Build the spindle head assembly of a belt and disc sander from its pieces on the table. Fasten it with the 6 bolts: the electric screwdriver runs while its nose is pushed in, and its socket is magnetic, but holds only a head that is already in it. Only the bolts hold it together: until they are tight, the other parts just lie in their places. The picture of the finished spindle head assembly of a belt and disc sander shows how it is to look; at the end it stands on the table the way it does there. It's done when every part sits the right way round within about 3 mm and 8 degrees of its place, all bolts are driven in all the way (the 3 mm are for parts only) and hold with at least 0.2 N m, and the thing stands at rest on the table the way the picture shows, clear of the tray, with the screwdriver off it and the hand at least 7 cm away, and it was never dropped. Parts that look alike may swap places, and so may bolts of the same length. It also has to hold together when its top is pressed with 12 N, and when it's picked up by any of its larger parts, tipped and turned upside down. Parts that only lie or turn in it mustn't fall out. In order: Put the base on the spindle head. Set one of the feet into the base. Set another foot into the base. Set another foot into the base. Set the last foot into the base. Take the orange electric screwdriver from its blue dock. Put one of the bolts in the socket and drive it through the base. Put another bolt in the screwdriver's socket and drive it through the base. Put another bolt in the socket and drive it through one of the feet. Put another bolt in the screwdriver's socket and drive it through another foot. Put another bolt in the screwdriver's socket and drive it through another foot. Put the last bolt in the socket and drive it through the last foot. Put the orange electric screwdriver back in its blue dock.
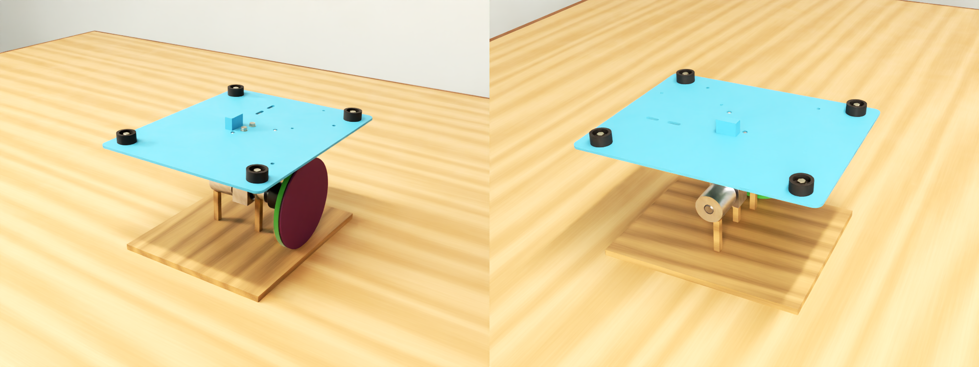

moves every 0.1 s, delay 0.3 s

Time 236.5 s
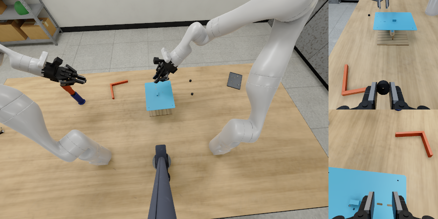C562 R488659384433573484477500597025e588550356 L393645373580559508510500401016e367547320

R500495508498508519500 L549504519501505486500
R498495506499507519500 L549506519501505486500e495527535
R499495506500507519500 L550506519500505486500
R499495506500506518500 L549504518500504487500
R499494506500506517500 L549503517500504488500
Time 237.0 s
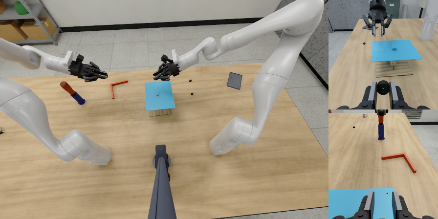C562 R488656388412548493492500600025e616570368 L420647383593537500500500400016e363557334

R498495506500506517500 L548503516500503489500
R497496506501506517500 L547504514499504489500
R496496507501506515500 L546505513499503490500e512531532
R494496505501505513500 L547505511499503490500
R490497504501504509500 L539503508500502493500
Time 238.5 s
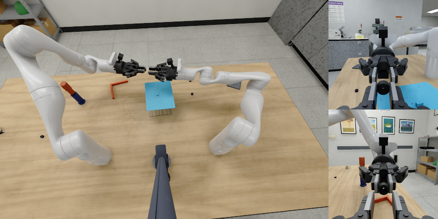C562 R481652394401499512512499599025e638660377 L469651396599500486486501401016e371586366

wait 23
R498499500
R494499500
R491499500
R491499501
R493499501
R494500501
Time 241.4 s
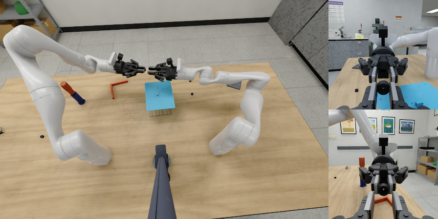C562 R480652394401498512512499599025e637660378 L469651396599500486486501401016e371586366

R495500501
R496500501
hold
R499500500500500500486
R500500500
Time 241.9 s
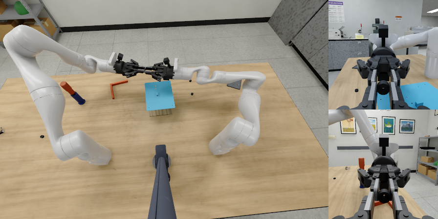C562 R476652394401498512512499599025e633662380 L469651396599500486486501401016e371586366

hold
hold
hold
hold
R500500500500500500490
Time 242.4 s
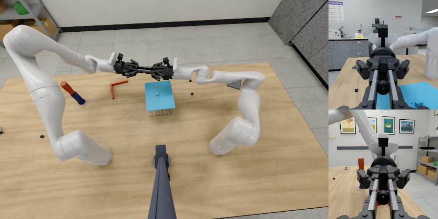C562 R476652394401498512512499599017e633662380 L469651396599500486486501401016e371586366

hold
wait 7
Re502481504
hold
R500500499
hold
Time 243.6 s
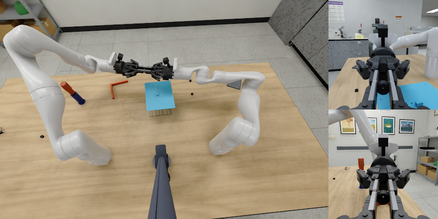C562 R476652395401498512512499599016e633662380 L469651396599500486486501401016e371586366

hold
hold
hold
hold
hold
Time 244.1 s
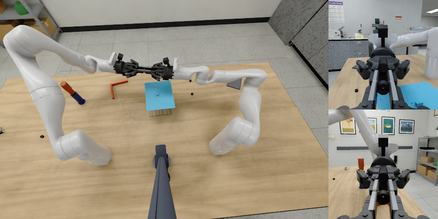C562 R476652394401498512512499599016e633658381 L469651396599500486486501401016e371586366

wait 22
L500500501500500500515
L500500501500500500509
hold
hold
hold
hold
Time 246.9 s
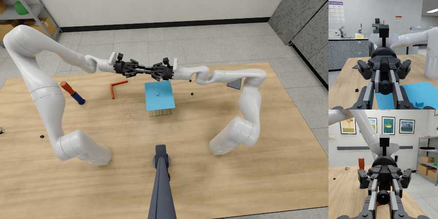C562 R475652394401498512512499599016e633658381 L469651396599500486486501401033e371586366

R504500500500500499500 L496500499500500500505
R512500498500500498500 L488501499500500501500
R519500494499500495500 L478504495500499504500
R522502488499499489500 L468507485501498509500
R521503483498498484500 L462509475501497514500
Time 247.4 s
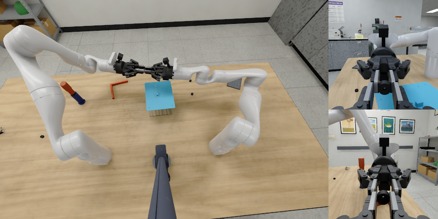C562 R476652394401499512512499599016e634657381 L469651396599500486486501401026e370586366

R519504482498498481500 L461509469502497517500e500454463
R515505481498498480500 L463509466502497519500
R513505482498499480500 L464510465501497519500
R512504482498498481500 L465510464501498519500
R511504482499498481500 L466509464501498519500
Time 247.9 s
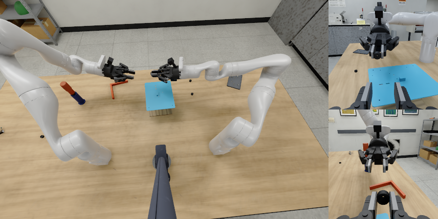C562 R487653388402520510510499600016e642624377 L452654387598518490490501401031e366572354

R511505482499498481500 L467508464500498519500
R513505482499498481500 L467510464500497519500
R514504483498498480500 L467511464500497519500
R513503481498498480500 L465510463500497519500
R512503481499498480500 L464508463499496519500
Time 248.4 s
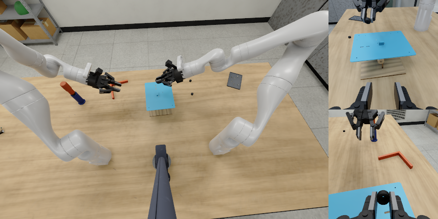C562 R493655378415552506507499600016e627572363 L434659368587549497496501400031e372551332

R512504482499498480500 L461508465499495519500
R512504482499497480500 L459509468498495518500
R512504483500498481500 L460509472498495517500
R512504484500498482500 L461508475498495515500
R511504485500498482500 L461509476498495513500
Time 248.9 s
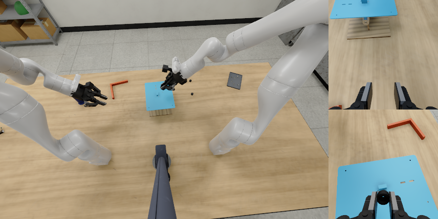C562 R500658368437578502504501600016e595539334 L414665349566575503504501400031e384537311

R512505485500498482500e473495482 L460510476497494513500
R512506485500499483500 L459510477497493512500
R512507484500498482500e475499491 L456509479497493512500
R512510483500498482500 L453510480497492511500
R511512483500498482500 L451512482497491511500
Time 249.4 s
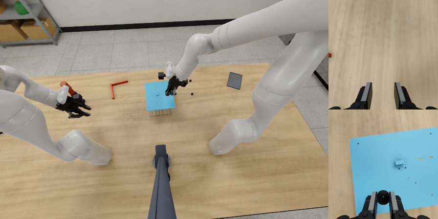C562 R507659360465594499501501600016e577532319 L393669336544589507514501401031e392533300

R509515486500498484500 L449514483496490510500
R505517492501499489500 L448512484496490509500
R504517496 L448511486497490508500
R501510499500499498500 L447511488497489508500e480508513
L447512489496489507500
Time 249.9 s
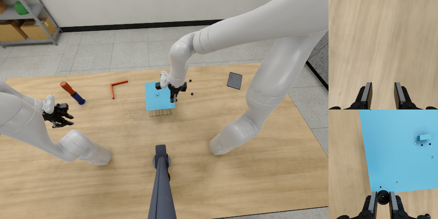C562 R512664351494600498499502600016e566533319 L368675325525596508530500405031e389533298

L446513490496489507500
L446514488496489506500
L447514488496489506500
L450516488496490506500
L455521489497491506500
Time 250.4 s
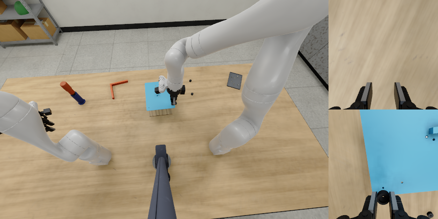C562 R513668351499600499498501600016e562534322 L340681319511599506548500412031e377538305

L463525491497492505500
L479523495
L492518498
L499509500
hold
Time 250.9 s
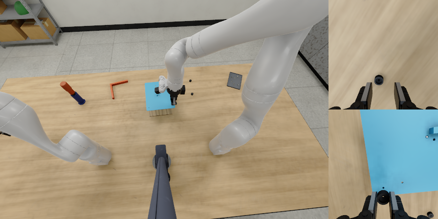C562 R513668351499600498498502600016e562534322 L315691313502600500563499422031e361547311

hold
hold
hold
L500500500500499500500
hold
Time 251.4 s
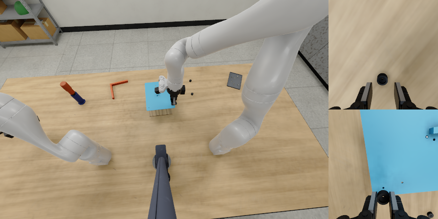C562 R513668351499600498498502600016e562534322 L313696313501600500564499423031e357550312

L500500500500500500500
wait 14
R500501500
R500504500
R501508499
R500509500
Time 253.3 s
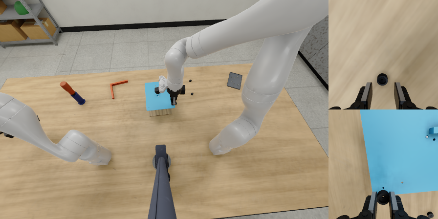C562 R513668351499600498498502600016e562534322 L313696313501600500564500423031e357550312

R500509500
R500507500
R500506500
R500503500
R501502499
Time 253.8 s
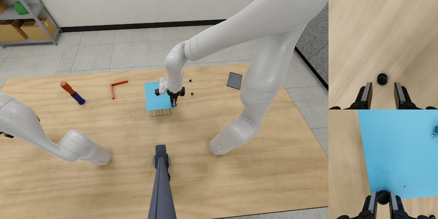C562 R513672350499600498498502600016e560535325 L313696313501600500564500423031e357550312

R500501500
R499500501500500500514
R499500501500500500510
R500500500
hold
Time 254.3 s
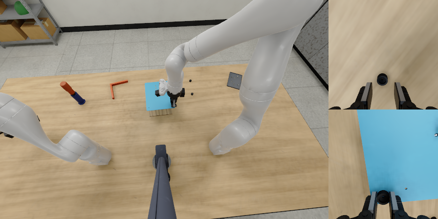C562 R513674350499600498498502600016e559535325 L313696313501600500564500423031e357550312

hold
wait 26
L500502500
L500506500
L500510500
L499511501
